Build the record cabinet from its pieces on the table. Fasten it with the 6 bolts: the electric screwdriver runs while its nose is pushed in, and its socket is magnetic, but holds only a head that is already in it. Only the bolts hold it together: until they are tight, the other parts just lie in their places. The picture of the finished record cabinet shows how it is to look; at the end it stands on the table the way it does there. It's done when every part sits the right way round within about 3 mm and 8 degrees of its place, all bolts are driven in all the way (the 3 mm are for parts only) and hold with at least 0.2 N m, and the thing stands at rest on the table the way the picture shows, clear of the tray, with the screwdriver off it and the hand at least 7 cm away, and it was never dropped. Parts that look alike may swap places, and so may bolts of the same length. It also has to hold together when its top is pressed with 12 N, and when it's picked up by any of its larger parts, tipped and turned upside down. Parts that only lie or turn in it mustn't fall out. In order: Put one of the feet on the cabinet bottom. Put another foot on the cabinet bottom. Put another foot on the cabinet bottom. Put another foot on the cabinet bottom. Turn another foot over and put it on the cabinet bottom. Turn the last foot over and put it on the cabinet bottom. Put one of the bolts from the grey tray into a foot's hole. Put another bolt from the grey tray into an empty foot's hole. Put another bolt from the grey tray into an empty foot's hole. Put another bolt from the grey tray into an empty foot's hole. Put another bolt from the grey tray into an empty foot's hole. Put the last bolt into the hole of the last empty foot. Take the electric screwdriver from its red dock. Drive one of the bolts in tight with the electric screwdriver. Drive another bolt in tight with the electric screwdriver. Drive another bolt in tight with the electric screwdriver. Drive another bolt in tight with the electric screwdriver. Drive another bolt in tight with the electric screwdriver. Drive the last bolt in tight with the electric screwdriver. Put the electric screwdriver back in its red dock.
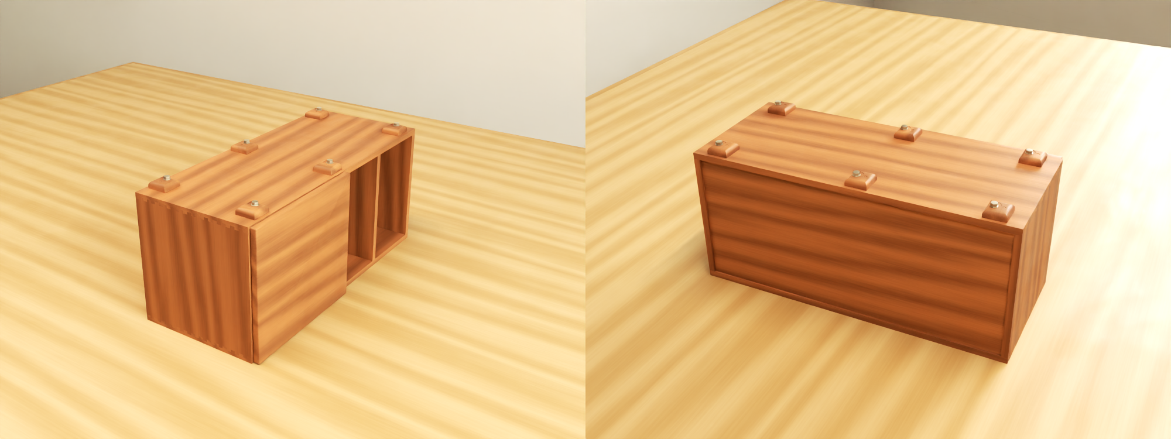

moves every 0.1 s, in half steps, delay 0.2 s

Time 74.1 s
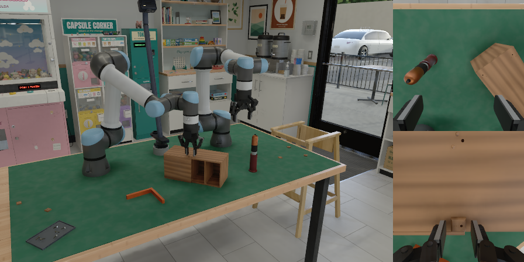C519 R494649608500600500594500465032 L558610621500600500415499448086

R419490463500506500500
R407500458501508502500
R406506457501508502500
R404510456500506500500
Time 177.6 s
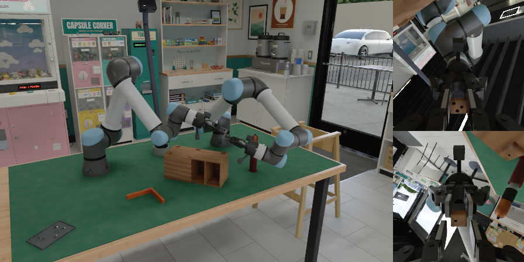C519 R535623616591534478504547588030 L538630613408466521497453412020

R503502501500500500494
hold
hold
hold
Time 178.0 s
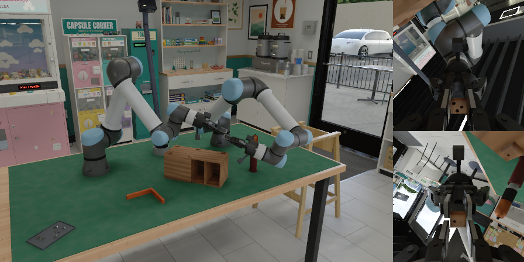C519 R536623616591534477504547588024 L538630613408466521497453412020

R500500500500500500496
hold
R498500501500500500493
hold
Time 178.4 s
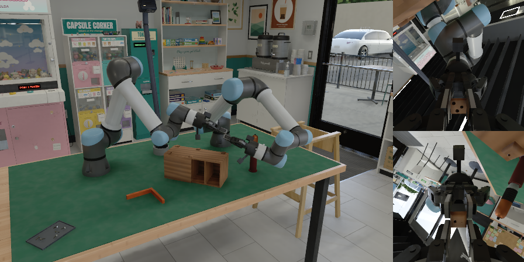C519 R536623616591534477504547588020 L538630613408466522497453412020

hold
R500500500500500500504
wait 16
L500500500500500500514
L500500500500500500512
hold
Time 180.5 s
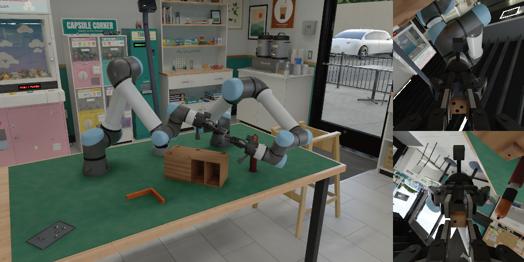C519 R536623616591533477504547588020 L538630613408467522497453412020

hold
R497498502 L505502497
R489492504 L517508493
R480488505498498505500 L529514490498500497500
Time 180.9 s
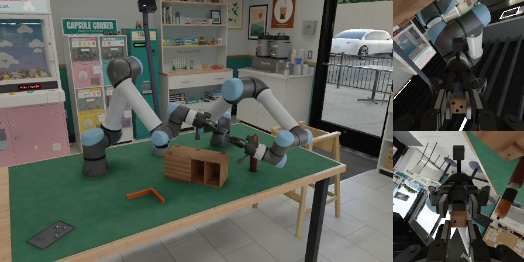C519 R536623616591534477504547588020 L538630613408467522497453412032

R477492499495494519500 L538520490491500484500
R476500491489490534500 L548518487480498470500
R478512478484486544500 L556502485473498456500
R483524470481482552500 L556482489468498447523
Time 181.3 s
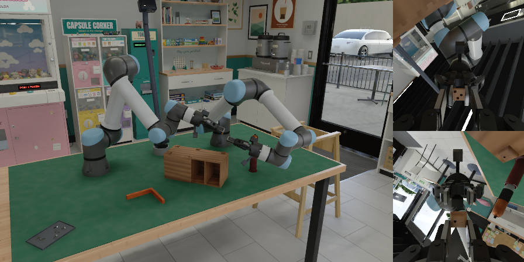C519 R532622617590538478500549587020 L543633611407472522494451413032

R489530465483480556500 L549464497465500442500
R492530465486476556500 L547458506466502441500
R492530465488474555500 L553464516466504441500
R493532467489472554500 L559478526465506439500
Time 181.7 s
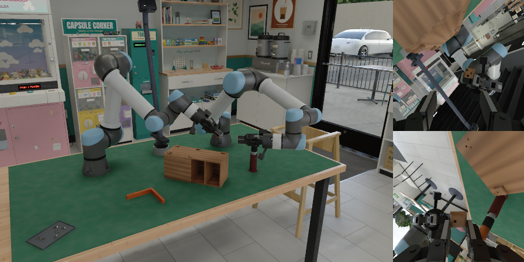C519 R529626611574565482471555578020 L555630609403511524475438426055

R495534471493470552500 L558490534466508441500
R495534471495468551500 L556496542468512440500
R496534472498468549500 L549504550470514439500
R497532474501468546500 L540504558472516438500
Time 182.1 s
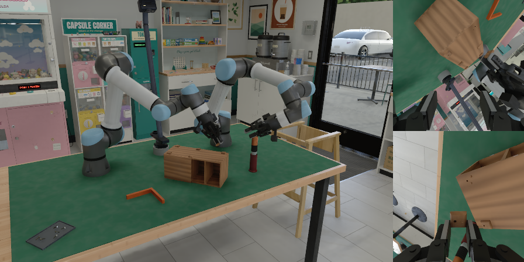C519 R528633604546588489435542564020 L567625613419555519445438444055

R497532479503470542500 L530508566473516437500
R499528487504476535500 L523512565477518439500
R500526491505480529500 L514512561479518443500
R500522496505484520500 L507514556482516448500
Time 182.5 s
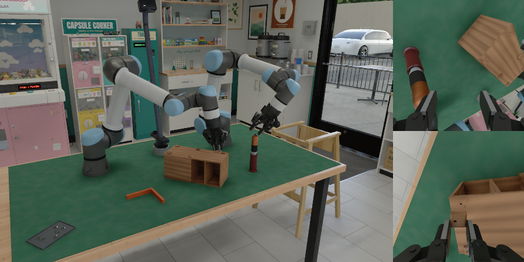C519 R527640598516599496412516545020 L577626625451586511417458462055

R499520498501492511500 L501512546486514455500
R500516500 L497510536491510464500
L497508527494508473500
L497506520497506483500
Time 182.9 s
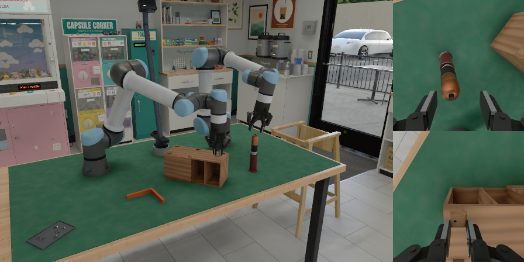C519 R527645597500600500406500535020 L579628637486599502404487476055

L499504510500502491500
hold
hold
hold
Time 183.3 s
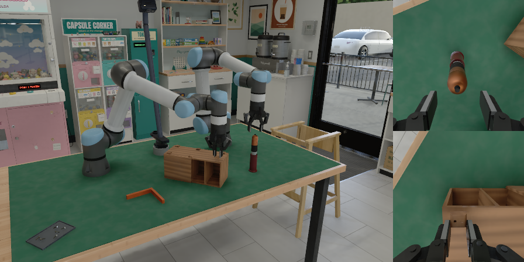C519 R527646597500600500406500535020 L579629641499600499402499480055

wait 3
R500502500
R501504502
R502508503
R502510503
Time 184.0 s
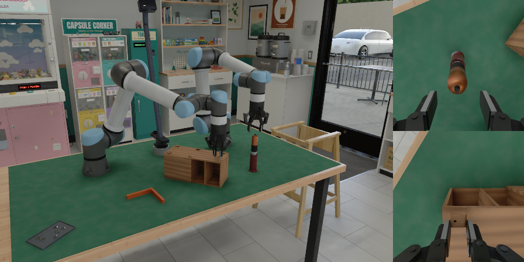C519 R527647597500600499406500535020 L579630641500600500402500480055

R500510504502500499500
R501510506
R503510505
R501508502
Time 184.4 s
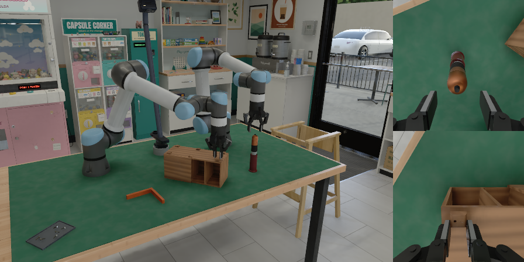C519 R527649598501600500406501535020 L579630641500600500402500480055

R500504500
R502504499
R500506500
R500506500
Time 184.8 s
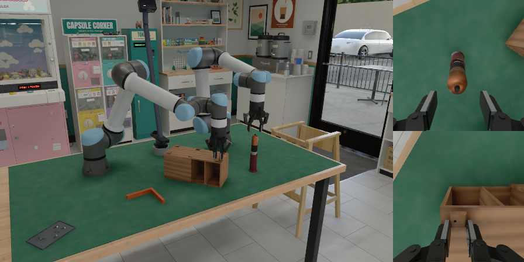C519 R528650598501600500406501535020 L579630641500600500402500480055

hold
R500502500
R500504500
R500506500
hold
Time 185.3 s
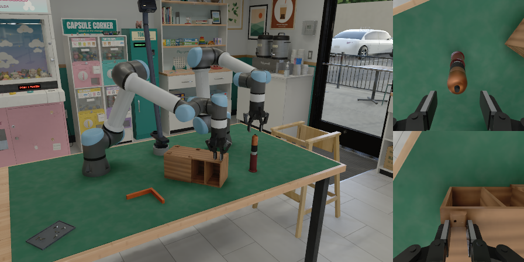C519 R528651598501600500406501535020 L579630641500600500402500480055

R500508500
hold
R500500500
hold
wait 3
